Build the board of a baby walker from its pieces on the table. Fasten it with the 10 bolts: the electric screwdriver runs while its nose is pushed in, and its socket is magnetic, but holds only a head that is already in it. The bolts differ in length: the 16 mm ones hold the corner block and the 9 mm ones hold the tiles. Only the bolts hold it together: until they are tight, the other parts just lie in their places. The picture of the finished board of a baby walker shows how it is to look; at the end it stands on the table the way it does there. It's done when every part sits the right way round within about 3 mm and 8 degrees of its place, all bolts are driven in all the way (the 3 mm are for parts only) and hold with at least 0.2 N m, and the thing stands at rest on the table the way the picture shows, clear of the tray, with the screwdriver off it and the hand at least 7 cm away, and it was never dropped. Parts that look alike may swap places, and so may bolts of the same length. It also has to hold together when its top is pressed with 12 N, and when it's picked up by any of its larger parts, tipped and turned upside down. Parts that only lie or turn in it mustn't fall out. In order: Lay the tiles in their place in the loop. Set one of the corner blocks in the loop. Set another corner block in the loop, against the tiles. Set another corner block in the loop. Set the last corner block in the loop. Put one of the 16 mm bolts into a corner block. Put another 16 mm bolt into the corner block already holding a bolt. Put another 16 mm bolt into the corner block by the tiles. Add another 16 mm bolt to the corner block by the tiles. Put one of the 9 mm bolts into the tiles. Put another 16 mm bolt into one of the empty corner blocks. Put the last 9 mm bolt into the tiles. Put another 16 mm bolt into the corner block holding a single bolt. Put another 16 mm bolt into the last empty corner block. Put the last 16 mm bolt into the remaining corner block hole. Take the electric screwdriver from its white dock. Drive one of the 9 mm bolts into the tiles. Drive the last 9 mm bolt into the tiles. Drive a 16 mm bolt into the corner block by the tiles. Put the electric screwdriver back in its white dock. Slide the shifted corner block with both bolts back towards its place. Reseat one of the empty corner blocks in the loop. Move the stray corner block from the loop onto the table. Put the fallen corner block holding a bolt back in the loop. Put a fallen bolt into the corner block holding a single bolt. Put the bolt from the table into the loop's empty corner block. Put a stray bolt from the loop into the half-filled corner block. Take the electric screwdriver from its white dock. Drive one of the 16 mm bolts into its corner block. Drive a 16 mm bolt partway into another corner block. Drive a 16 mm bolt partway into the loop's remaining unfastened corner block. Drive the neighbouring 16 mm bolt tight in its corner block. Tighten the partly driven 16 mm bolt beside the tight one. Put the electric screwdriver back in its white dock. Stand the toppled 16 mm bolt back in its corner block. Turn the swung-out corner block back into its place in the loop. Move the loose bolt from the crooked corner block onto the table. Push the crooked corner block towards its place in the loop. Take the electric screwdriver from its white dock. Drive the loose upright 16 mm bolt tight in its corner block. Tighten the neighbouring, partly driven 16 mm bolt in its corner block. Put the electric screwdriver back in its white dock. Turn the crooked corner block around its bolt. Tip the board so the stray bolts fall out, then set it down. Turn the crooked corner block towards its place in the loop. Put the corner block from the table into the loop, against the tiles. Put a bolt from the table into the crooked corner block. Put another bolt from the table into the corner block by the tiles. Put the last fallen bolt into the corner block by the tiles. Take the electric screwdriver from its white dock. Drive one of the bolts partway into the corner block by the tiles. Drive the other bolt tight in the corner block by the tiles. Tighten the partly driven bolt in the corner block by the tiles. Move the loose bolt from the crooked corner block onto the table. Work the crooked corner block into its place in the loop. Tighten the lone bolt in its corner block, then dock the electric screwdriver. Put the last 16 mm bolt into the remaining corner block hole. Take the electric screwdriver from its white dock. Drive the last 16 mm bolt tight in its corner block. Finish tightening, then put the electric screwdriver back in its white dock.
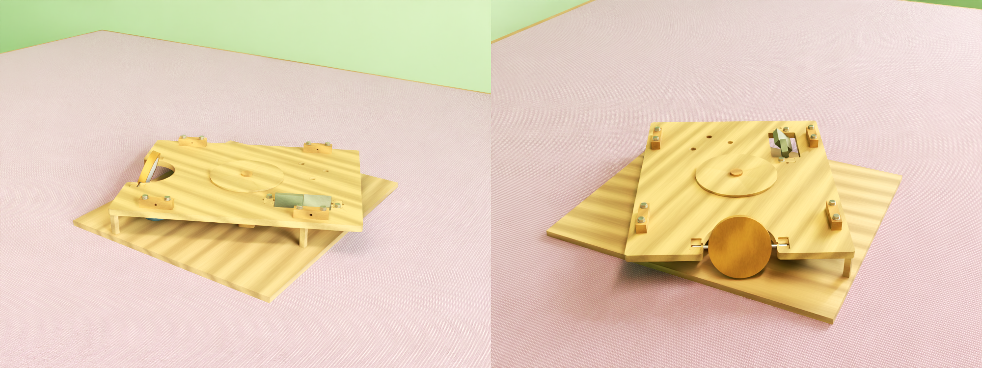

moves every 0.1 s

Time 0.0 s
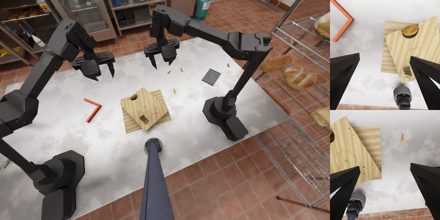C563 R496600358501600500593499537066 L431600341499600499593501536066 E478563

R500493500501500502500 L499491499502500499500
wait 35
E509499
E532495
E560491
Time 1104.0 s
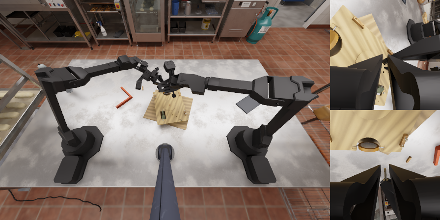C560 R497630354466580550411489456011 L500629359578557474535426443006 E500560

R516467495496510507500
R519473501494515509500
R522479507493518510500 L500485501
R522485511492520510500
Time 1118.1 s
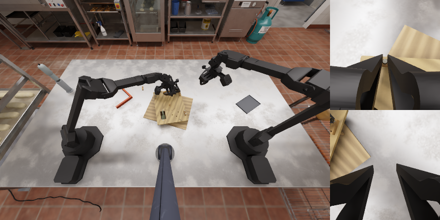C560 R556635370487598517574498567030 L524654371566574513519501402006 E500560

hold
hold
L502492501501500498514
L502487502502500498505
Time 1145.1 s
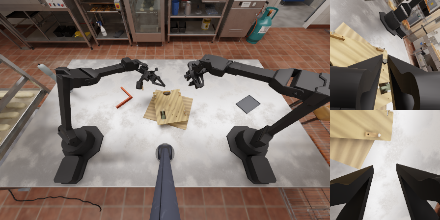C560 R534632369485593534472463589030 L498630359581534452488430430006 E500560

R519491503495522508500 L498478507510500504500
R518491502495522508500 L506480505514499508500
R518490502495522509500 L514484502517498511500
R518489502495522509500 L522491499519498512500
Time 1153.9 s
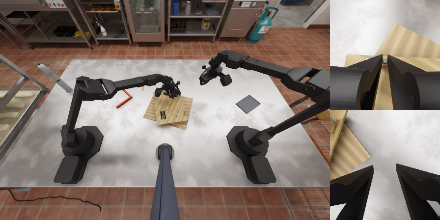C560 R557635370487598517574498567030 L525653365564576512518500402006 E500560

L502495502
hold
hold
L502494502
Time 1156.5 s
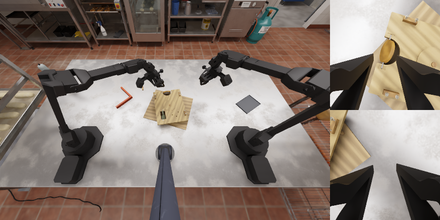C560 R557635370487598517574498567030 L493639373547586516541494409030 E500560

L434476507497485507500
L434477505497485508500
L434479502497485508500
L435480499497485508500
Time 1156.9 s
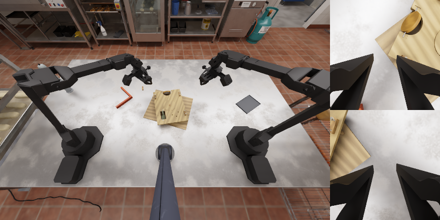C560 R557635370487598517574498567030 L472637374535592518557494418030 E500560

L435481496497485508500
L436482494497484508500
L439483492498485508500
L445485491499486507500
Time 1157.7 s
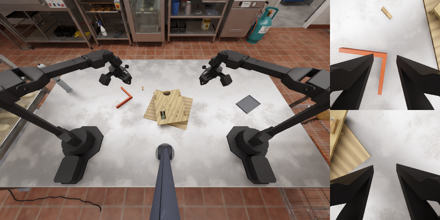C560 R557635370487598517574498567030 L440634370514598516578499437030 E500560

hold
L498489499502499499500
L499489500
hold
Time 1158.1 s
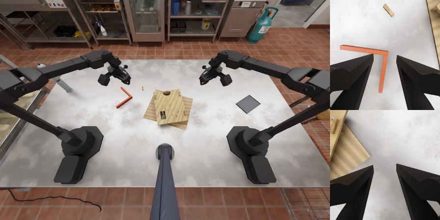C560 R557635370487598517574498567030 L439634370513598516578499438030 E500560

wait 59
L500490501
L496495503502501501500
L490501505501502504500
L480506508501503508500
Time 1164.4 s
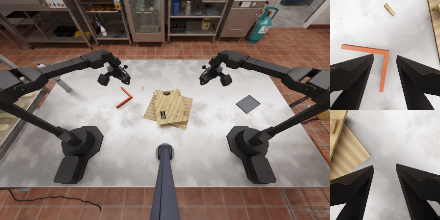C560 R557635370487598517574498567030 L439634370512598516578501437030 E500560

L470511511500504513500
L459512512500506517500
L450512513500507520500
L445511514499508522500
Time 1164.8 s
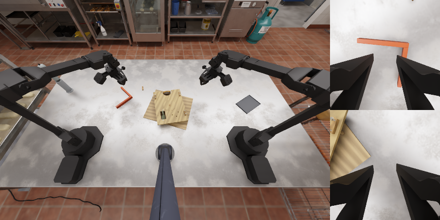C560 R557635370487598517574498567030 L428638373497599516572513432030 E500560

L442510514498508523500
L442508512497508524500
L442506510497508523526
L444504509496508523500
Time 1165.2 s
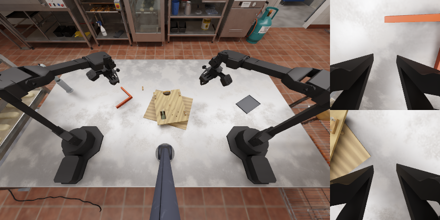C560 R557635370487598517574498567030 L410642377474595514561528425030 E500560

L445503509495508523500
L445501509494508523500
L445500508493508523500
L446497506492508523500
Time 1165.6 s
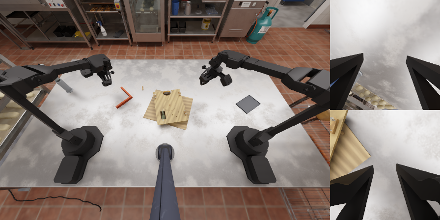C560 R557635370487598517574498567030 L393643380452587511545535418056 E500560

L446494505492507523500
L448492503491507523500
L448490503491506523500
L449489502490506522500
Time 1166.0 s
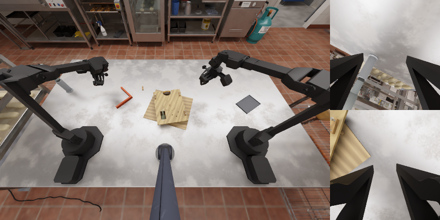C560 R557635370487598517574498567030 L377642381433574508529536411056 E500560

L451487502489506522500
L453485502489506522500
L455484502488506522500
L457483503488505522500
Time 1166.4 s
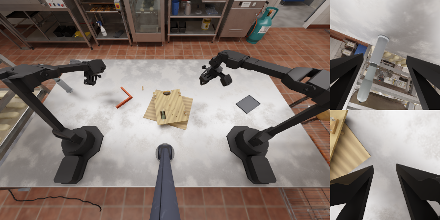C560 R557635370487598517574498567030 L362639381418557505515529405056 E500560

L458482503488505521500
L459481503487504521500
L459480502487504521500
L456481502487504521500
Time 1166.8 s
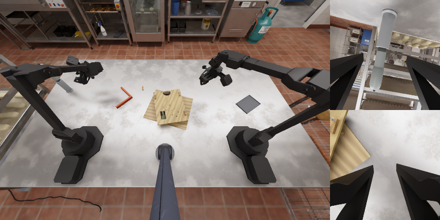C560 R557635370487598517574498567030 L349634382408538502504516401056 E500560

L451484502487504520500
L450488502490503515500
L452493501493502511500
L461497501
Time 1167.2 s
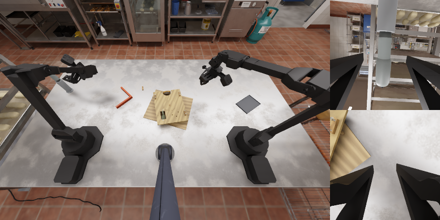C560 R557635370487598517574498567030 L334631382402522501500504400056 E500560

L471500501
L482499502
hold
hold
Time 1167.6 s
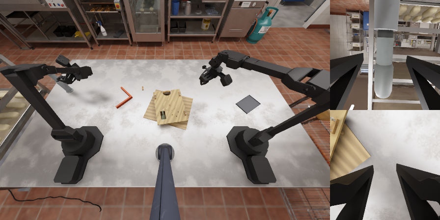C560 R557635370487598517574498567030 L326632382402520501499502400056 E500560

hold
L499497501
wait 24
L498496501501501501488
L494496502502501501500
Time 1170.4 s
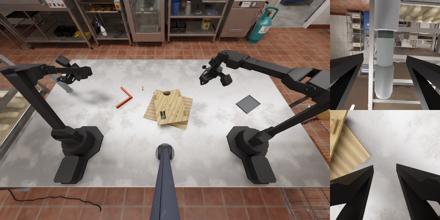C560 R557635370487598517574498567030 L326632383402519502499502400056 E500560

L489497502
L479499501
L471501499502500501500
L469501500
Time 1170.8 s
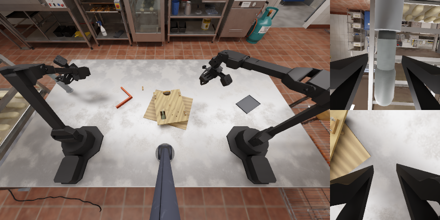C560 R557635370487598517574498567030 L322632383402519503498503400044 E500560

L472499500502500501500
L480498502
L486497504
L491496504
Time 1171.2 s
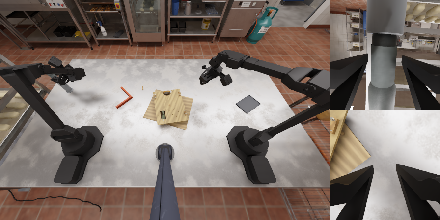C560 R557635370487598517574498567030 L314634382402519502499503400044 E500560

hold
L497494504
L498494504503500501460
L498494504503500501460
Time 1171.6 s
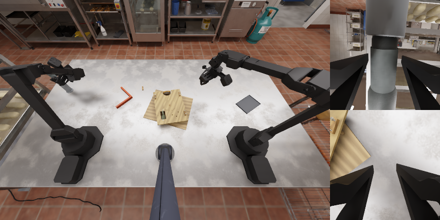C560 R557635370487598517574498567030 L313634382402519502498503400039 E500560

L498493504502500501461
hold
hold
L498493503502500501500
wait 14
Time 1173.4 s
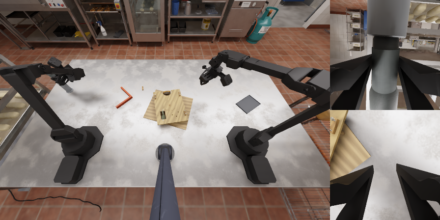C560 R557634370487598517574498567030 L313634382402519502498503400029 E500560

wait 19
R498493500502499502500 L499484502504500501500
R496496498501497503500 L500471502505501502500
R492500494500493505500 L500456501
R488503490498490508500 L500440501506500503500
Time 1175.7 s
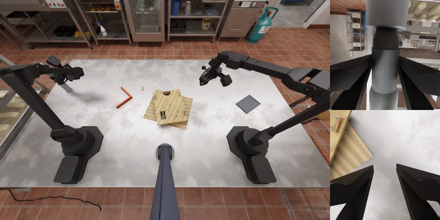C560 R555636369484597516571500570030 L313631382402519503498502400029 E500560

R484505486498487510500 L500427500
R481507483497485513500 L500419500507500503500
R479508481498484515500 L502415500506501503500
R478508481499484516470 L505416502507502503500
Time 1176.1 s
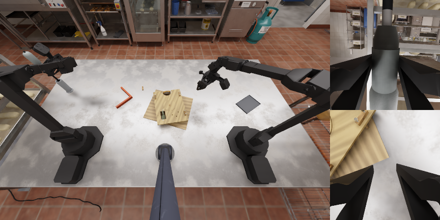C560 R550640363470595507556511582030 L313612382402518503497502400029 E500560

R478507483500485517500 L516434514506506502500
R478505484502486518500 L530459530504512502500
R479506486503487519500 L544477541503516502500
R481509488504488519500 L553485545503519501500
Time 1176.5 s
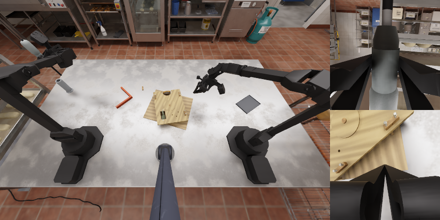C560 R543644357452588501536519591000 L322603390403518514486503401029 E500560

R483509490506490518500 L556488544503519501500
R486510493508493518500 L556489542503519502500
R489510496510495516500 L556489538503518502500
R494510499512498515500 L556488535503518502500
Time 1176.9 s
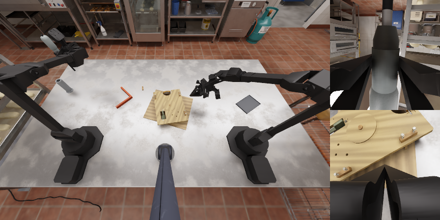C560 R538647354437577502521514597000 L340604403407518533467503406029 E500560

R499511502513500512500 L558487533503518501500
R505513504514502509500 L559486530503518501500
R509517506513504505500 L560486527503517501500
R512522506511505502500 L561487524504517502500
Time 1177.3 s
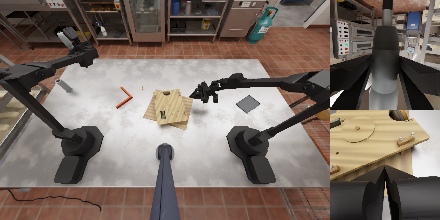C560 R539653355430570514519500598000 L358604411415519550450503413029 E500560

R511527504507505500500 L562488522504517502500
R509530503 L564488520504518501500
R506527502501503500500 L566488518504518500500
R503521501 L567487515504517500500
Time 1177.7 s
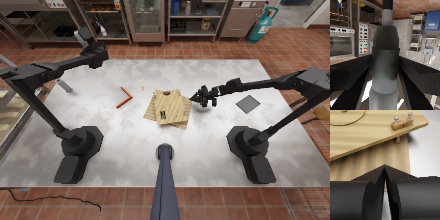C560 R542662356431569519520494598000 L378605417426518564435503424029 E500560

R502516500 L568486512504517501500
R501512499 L569485509504517501500
R501509499499501500500 L570486506503517501500
R500506499 L569487504503517500500
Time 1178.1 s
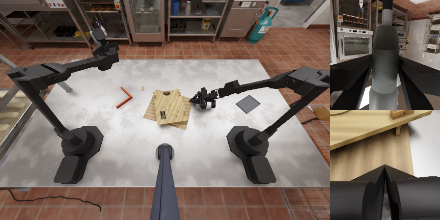C560 R542666355431570519522495597000 L400605419438518577423503437029 E500560

R500504498499500499500 L569487501503517500500
R501503498499500499500 L568487498504517500500
R502505497 L568486496504516500500
R502506497499499498500 L567487493504516500500
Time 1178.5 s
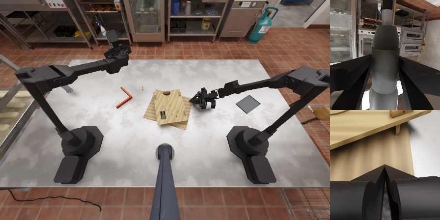C560 R542666355431570519522495597000 L421606418452518586413503451029 E500560

L567487491504516500500
L567487489504517500500
R503507497 L567487487504517499500
L566486484503516499500
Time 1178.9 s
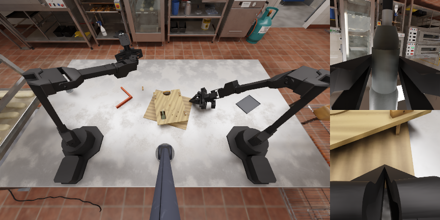C560 R542666355431570519522496597000 L442607414468518593406503467029 E500560

L565486481503516499500
L564485477503516499500
L563486474504516499500
L562486471504516499500
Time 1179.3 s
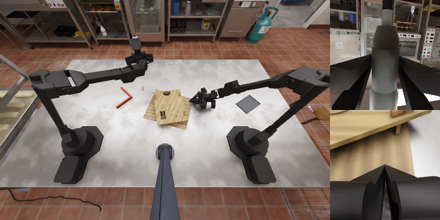C560 R542666355431570519522495597000 L461607407484518597401503483029 E500560

L561486470504516499500
L560486468503516498500
L558486467503516498500
L557486465503516498500
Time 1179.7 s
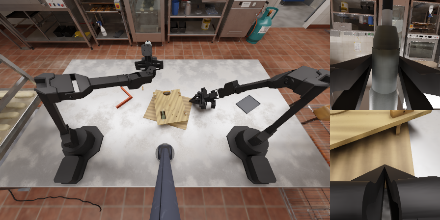C560 R542666355431570519522495597000 L480608396500518598400503500029 E500560

L556486463504515499500
L554486461504515499500
L553486459504515498500
L551486457503516498500
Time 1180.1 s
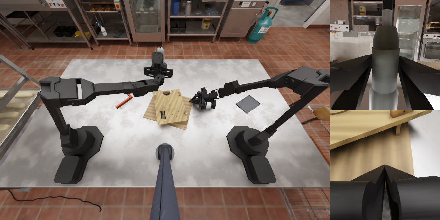C560 R542666355431570519522495597000 L496609384516518597401502516029 E500560

L549485454503515498500
L547484452503515497500
L545484449503515498500
L543484448503515497500
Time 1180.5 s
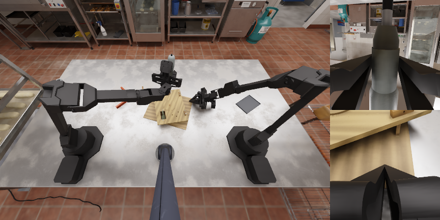C560 R542666355431570519522495597000 L510610369531518593405502531029 E500560

L542485448503515497500
L541484448503515497500
L539484447502515497500
L537484446502515497500
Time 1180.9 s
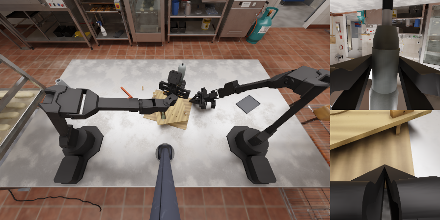C560 R542666355431570519522495597000 L522610352545517587411502546029 E500560

L534484448503514497500
L530485451503513497500
L524489460502511498500
L516495471502508498500
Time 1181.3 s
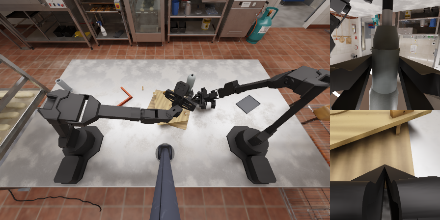C560 R542666355431570519522495597000 L531612337557518581418501557029 E500560

L509499482
L504501492
L501501497
hold
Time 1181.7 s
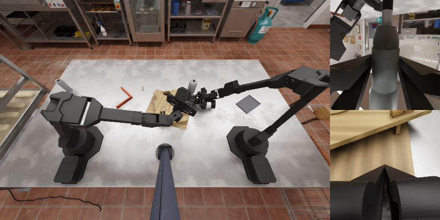C560 R542666355431570519522495597000 L533616334559517579420501560029 E500560

hold
hold
hold
hold
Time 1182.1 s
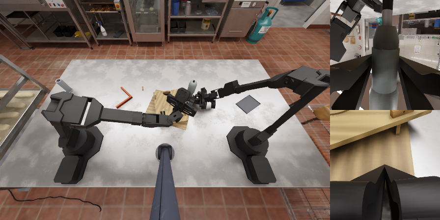C560 R542666355431570519522495597000 L533616334559517579420501560029 E500560

hold
hold
hold
hold
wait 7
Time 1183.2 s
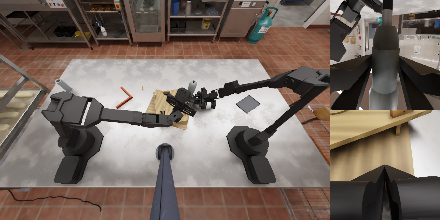C560 R542666355431570519522495597000 L533616334559517579420501560029 E500560

hold
hold
hold
hold
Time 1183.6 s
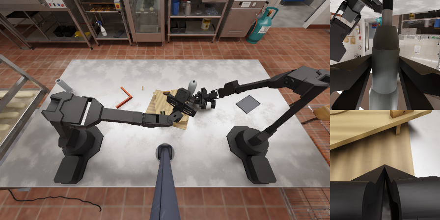C560 R542666355431570519522495597000 L533616334559517579420501560029 E500560

hold
hold
hold
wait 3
L500487500501500498500
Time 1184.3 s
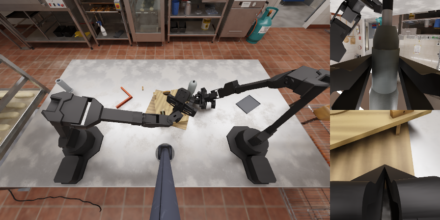C560 R542666355431570519522495597000 L533616334559517579420501560029 E500560

hold
hold
hold
hold
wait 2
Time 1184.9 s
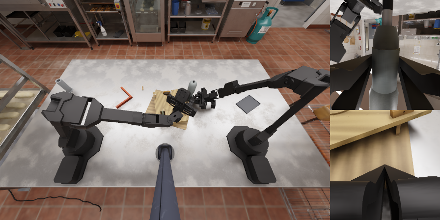C560 R542666355431570519522495597000 L533616334559518579420501559029 E500560

hold
hold
hold
hold
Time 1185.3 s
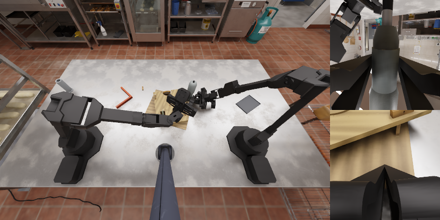C560 R542666355431570519522495597000 L533616334559518579420501559029 E500560

hold
hold
hold
hold
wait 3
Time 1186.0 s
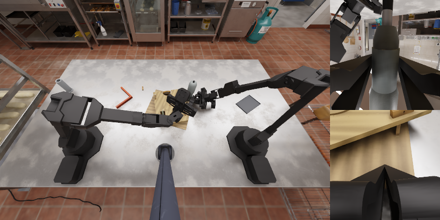C560 R542666355431570519522495597000 L533616334559518579420501559029 E500560

hold
hold
hold
hold
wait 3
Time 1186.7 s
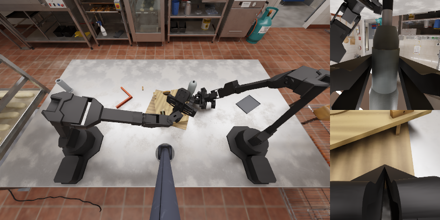C560 R542666355431570519522495597000 L533617334559518579420501559029 E500560

hold
hold
hold
hold
